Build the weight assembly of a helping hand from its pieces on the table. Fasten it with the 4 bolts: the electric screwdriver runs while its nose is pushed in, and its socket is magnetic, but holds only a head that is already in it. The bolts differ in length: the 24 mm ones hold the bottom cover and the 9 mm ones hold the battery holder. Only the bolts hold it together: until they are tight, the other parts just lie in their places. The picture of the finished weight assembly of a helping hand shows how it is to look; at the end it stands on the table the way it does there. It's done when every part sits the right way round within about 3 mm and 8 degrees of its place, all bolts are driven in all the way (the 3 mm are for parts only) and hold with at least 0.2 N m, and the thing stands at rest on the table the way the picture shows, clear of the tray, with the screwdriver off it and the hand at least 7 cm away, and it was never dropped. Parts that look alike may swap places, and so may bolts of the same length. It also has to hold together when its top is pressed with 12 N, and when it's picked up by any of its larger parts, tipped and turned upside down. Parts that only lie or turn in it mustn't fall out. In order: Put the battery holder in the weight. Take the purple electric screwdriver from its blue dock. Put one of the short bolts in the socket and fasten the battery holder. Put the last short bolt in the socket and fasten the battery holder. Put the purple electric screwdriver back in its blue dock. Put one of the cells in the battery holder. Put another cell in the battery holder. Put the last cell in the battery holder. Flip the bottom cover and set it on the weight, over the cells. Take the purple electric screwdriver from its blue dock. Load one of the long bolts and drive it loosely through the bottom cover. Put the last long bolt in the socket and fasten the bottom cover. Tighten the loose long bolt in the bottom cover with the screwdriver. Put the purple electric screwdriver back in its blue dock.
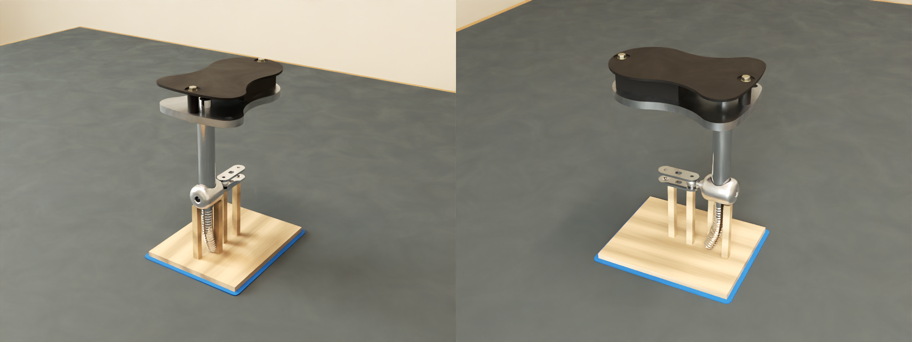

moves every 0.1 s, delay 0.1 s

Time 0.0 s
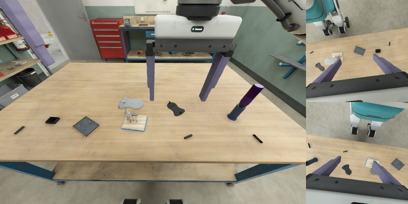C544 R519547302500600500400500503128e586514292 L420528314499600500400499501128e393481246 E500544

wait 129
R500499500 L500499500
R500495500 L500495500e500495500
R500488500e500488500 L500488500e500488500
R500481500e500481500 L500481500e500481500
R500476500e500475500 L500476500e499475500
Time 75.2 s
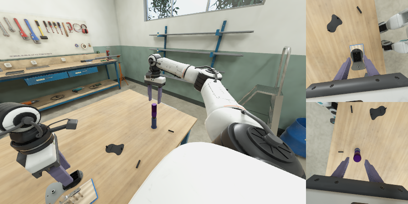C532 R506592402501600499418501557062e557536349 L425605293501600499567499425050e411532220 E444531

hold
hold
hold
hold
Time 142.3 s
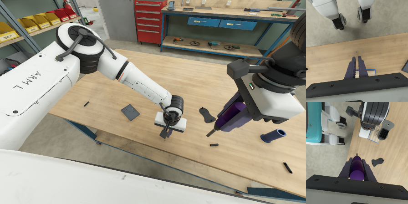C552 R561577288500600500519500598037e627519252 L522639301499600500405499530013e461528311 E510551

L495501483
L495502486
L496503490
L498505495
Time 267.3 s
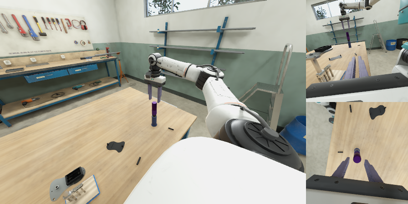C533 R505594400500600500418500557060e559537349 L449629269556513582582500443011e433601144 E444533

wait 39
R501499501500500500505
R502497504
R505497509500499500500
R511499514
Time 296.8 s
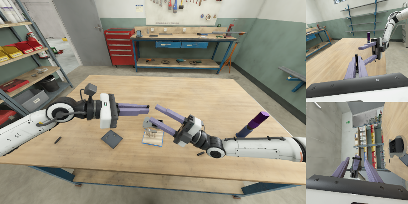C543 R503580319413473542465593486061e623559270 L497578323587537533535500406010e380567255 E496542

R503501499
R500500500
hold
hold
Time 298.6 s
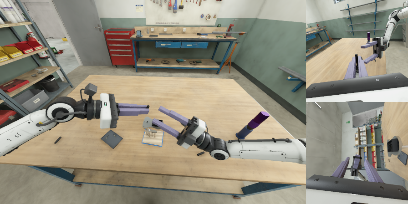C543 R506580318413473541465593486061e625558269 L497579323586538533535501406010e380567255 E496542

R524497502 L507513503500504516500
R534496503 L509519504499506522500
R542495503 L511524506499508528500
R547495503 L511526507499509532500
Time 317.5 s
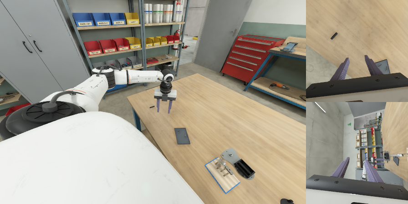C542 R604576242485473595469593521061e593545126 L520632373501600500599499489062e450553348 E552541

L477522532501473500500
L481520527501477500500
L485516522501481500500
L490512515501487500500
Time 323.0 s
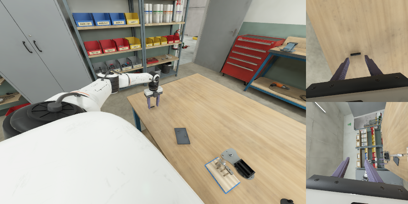C542 R604576242485473595469593521061e593545126 L504646399501600501591499542062e454558347 E552541

L494500503
L494500503
L495500502
hold
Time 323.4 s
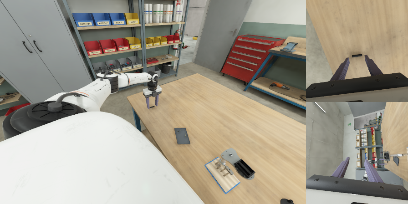C542 R604576242485473595469593521061e593545126 L502646400501600501591499542062e454558347 E552541

hold
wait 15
L500501501500500500496
L500503503
L500505504
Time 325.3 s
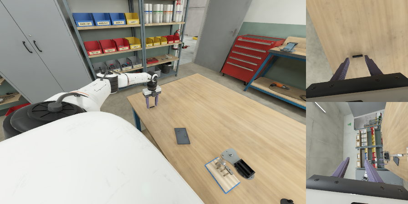C542 R604576242485473595469593521061e593545126 L501646401501600501591499542062e453558347 E552541

L500507504500500500496
L500508503
L500507502
L500504501
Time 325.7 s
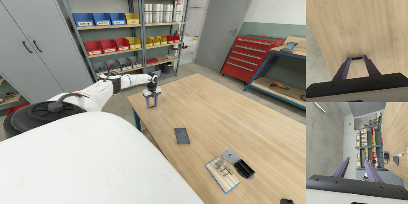C542 R604576242485473595469593521061e593545126 L501649402501600500591499542054e456559347 E552541

hold
hold
L500500500500501500496
hold
hold
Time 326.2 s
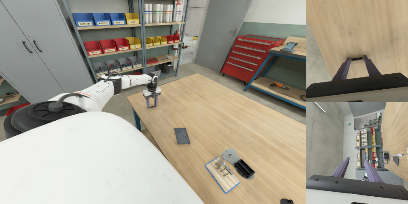C542 R604576242485473595469593521061e593545126 L501650403501600501591499541054e457560347 E552541

hold
hold
L500500500500500500496
hold
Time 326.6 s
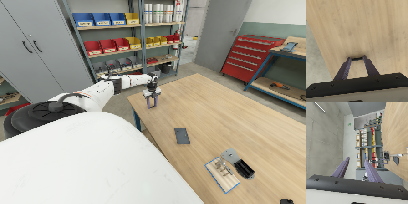C542 R604576242485473595469593521061e593545126 L501650403501600501591499541050e457560347 E552541

L500500500500500500496
hold
L500500500500500500496
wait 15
E498500
E483502
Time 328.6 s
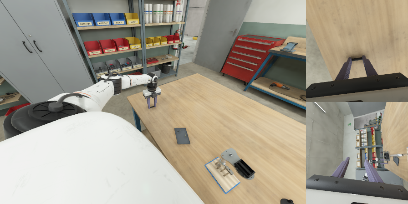C542 R604576242485473595469593521061e593545126 L501650403501600501591499541043e457560347 E552541

E455506
E422511
E392516
E372519
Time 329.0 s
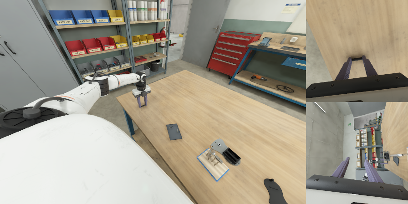C543 R601576258470473592466593516061e608544142 L474649400501600501583499555043e439559338 E543542

E366520
E374518
E396515
E429510
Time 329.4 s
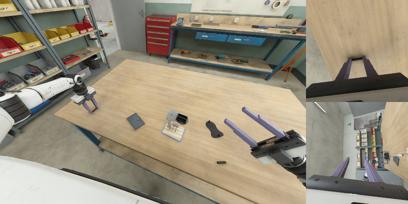C548 R569574307426473562462593495061e638542212 L386648360500600501541499591043e390557288 E510547

hold
hold
hold
hold
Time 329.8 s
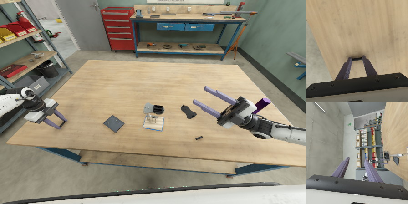C550 R549573321413473542465593486061e638542246 L358647329500600501518499598043e379557260 E497549

hold
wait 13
L501499500
L501497500
L503494500500501500500
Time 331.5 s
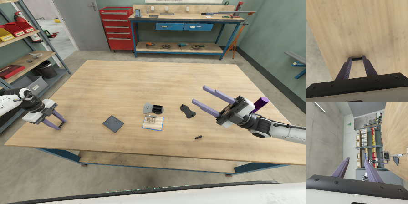C550 R548573321413473542465593486061e638542246 L358647328500600501518499598043e378557259 E496549

L509490500500503500500
L519486499500505500500
L529483499500508500500e491488491
L537482500500511499500
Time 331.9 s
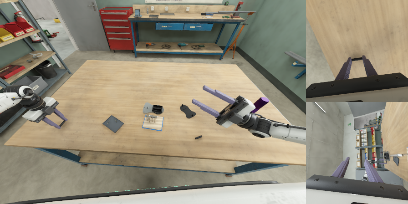C550 R548573321413473542465592486061e638542246 L364642328499600501524499597043e376554257 E496549

L544481501500513499500
L547480500499514499500
L547479500499515499500
L547478501500515499500
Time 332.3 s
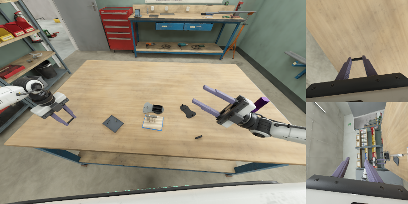C550 R548572321413473542465592486061e638542246 L383632328500600501543499590043e374550254 E496549

R500500500 L547477501500515500500
L547476501499515500500
L547476500499515499500
L546477500499514499500
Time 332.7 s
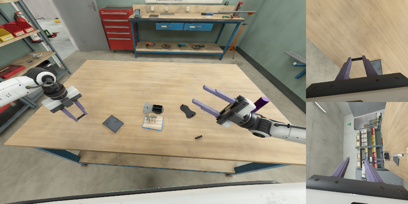C550 R548572321413473542465592486061e638542246 L404622328500600501563499578043e375548258 E496549

L546477501500514500500
L546477501500515500500
L547477501499515499500
L547478501499515499500e518492525
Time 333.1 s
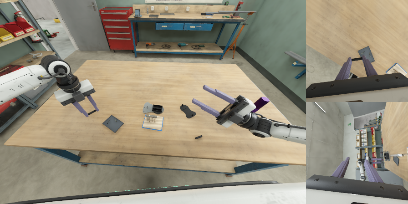C550 R548572321413473542465592486061e638542246 L424612328500600501578499562043e380547266 E496549

L547479501500514500500
L548480501500514500500
L549481501500515500500
L549483501500515499500
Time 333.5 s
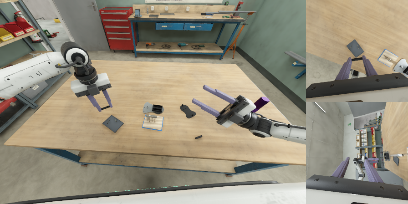C550 R548572321413473542465592486061e638541246 L446602328501600501590499543043e389544277 E496549

L549486501500514499500
L550489501500514500500
L551492501500515500500
L551496500500515499500
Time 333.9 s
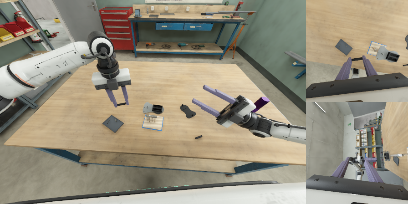C550 R548572321413473542465593486061e638541246 L468596328501600500598499522043e403541288 E496549

L551499500500515499500
L551504500501515499500
L551508501501515500500
L547511501501513500500
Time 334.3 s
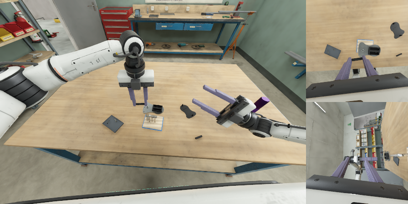C550 R548572321413473542465592486061e638541246 L490597328501600500600499498043e421541295 E496549

L539512500501511499500
L529511500500509499500
L519508500500506499500
L511504500
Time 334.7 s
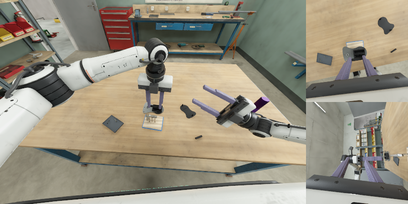C550 R548572321413473542465593486061e638541246 L506602328501600500598499482043e437542298 E496549

hold
hold
L500500500
hold
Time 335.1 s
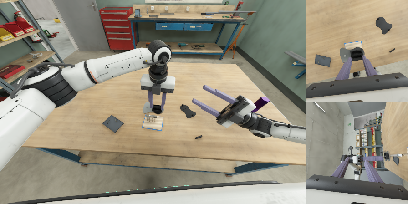C550 R548572321413473542465593486061e638541246 L508602328502600500598499481043e439542298 E496549

hold
hold
L500500500500501500500
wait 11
L500503500
L500506500
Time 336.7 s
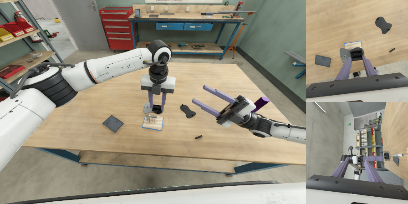C550 R548572321413473542465593486061e638541246 L508602328501600500598499480043e439542298 E496549

L500509500500499500500
L500510500
L499507500
L500504500
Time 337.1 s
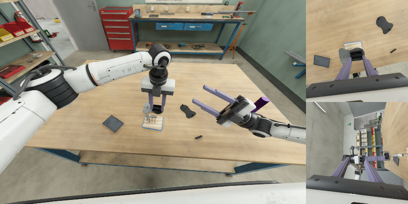C550 R548572321413473542465593486061e638541246 L508606328501600500598499481043e439544298 E496549

hold
L502500500
L502500500
L502500500
